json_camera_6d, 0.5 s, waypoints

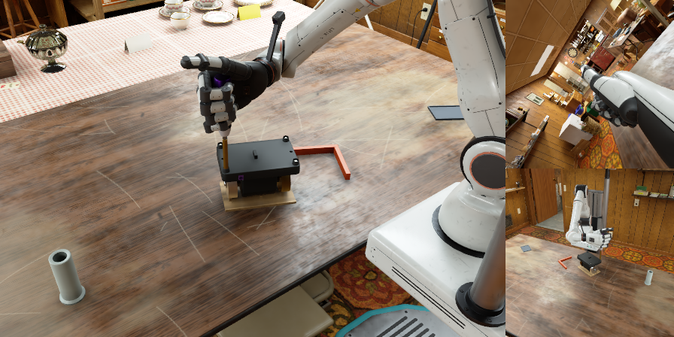R -44 -104 885, 9 60 -80, -100 7 -6, 0, tips 93 135 113, 31 62 99, 7 61 98, -16 55 93, -41 64 95. Camera 766, 0 -80 -60
{"arm": {"position": [-0.044, -0.104, 0.885], "rotation": [-0.026, -0.799, -0.600, -0.996, 0.075, -0.057], "gripper": 0.000, "thumb": [0.093, 0.135, 0.113], "index": [0.031, 0.062, 0.099], "middle": [0.007, 0.061, 0.098], "ring": [-0.016, 0.055, 0.093], "little": [-0.041, 0.064, 0.095]}}

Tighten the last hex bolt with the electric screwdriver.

{"arm": {"position": [-0.045, -0.101, 0.889], "rotation": [-0.029, -0.800, -0.599, -0.995, 0.077, -0.055], "gripper": 0.000, "thumb": [0.091, 0.136, 0.113], "index": [0.032, 0.063, 0.094], "middle": [0.007, 0.063, 0.094], "ring": [-0.016, 0.057, 0.090], "little": [-0.041, 0.064, 0.094]}}
